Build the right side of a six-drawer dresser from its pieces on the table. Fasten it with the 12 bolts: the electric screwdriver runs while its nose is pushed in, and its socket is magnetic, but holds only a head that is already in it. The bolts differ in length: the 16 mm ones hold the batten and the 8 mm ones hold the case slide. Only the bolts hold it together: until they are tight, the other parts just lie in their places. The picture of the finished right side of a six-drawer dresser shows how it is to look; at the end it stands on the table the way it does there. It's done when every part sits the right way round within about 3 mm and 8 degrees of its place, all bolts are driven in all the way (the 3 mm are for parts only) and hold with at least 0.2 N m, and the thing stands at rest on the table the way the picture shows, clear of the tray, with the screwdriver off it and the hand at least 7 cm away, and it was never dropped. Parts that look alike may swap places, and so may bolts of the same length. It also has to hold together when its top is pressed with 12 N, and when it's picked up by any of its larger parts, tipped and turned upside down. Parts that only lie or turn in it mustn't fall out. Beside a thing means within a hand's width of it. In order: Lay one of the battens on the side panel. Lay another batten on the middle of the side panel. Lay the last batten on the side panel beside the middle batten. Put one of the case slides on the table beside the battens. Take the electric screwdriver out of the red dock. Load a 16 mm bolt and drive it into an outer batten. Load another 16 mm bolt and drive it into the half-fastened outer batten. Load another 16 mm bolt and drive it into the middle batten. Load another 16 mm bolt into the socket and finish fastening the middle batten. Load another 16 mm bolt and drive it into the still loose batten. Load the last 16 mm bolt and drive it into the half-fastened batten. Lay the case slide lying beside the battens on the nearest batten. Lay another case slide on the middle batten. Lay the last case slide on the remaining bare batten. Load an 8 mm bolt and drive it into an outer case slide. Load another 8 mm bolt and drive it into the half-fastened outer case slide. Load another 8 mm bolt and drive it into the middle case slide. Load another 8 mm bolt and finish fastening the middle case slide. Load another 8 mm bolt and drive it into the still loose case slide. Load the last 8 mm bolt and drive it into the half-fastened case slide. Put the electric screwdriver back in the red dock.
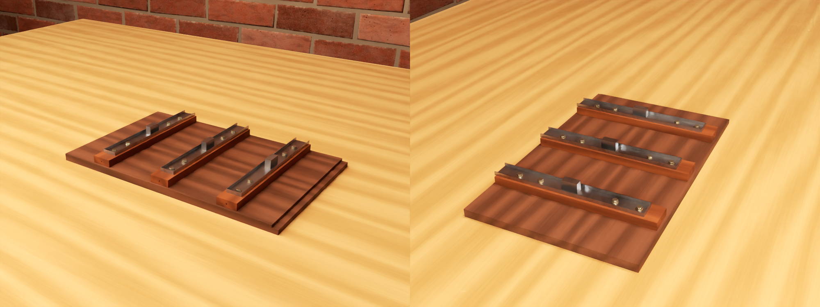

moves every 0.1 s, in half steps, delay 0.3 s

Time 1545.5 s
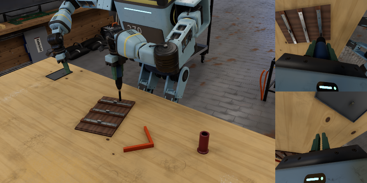C530 R388696659520597490508509599008e398597723 L473666576500600499563500577035e528617522

R463514555514550516500
R469518548512542514500
R477522536508528510500
R486522522504518506500
R496518508
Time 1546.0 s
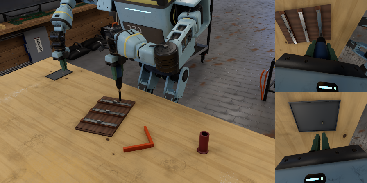C530 R379699675503600498552500585008e400590725 L473666576500600499563500577035e528617522

R502514502500502502500
R502508500
hold
hold
hold
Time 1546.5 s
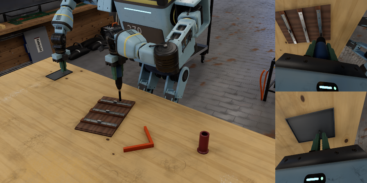C530 R377704678500600500559500580008e400592725 L473666576500600499563500577035e528617522

hold
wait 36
L502498498
L506500496
L508502496
L508504498
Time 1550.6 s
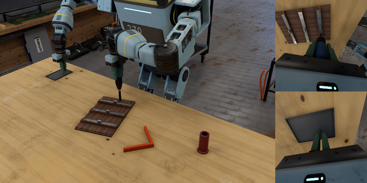C530 R377704678500600500559500581008e400592725 L473666576500600499563500577035e528617522

L504504500
L502504500
L500504500
L500506500
L500504500
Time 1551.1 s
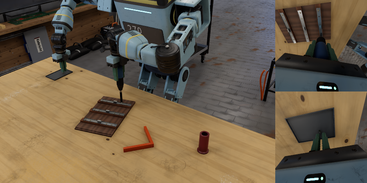C530 R377704678500600500559500581008e400592725 L475667575500600499563500577035e530618522

hold
hold
hold
hold
hold
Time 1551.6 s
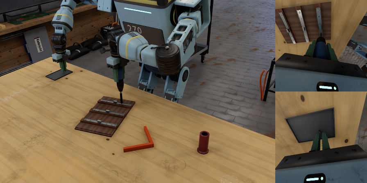C530 R377704678500600500559500581008e400592725 L475669575500600499563500577035e530618522

hold
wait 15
L500500500
L504502502
L502504502
L494502498
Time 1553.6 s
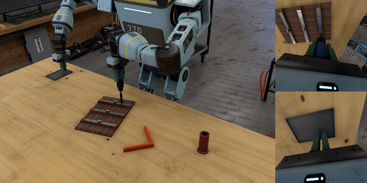C530 R377704678500600500559500581008e400592725 L475669575500600499563500577035e530618522

L492502496
L502502496
L508502498
L502502502
L496500504
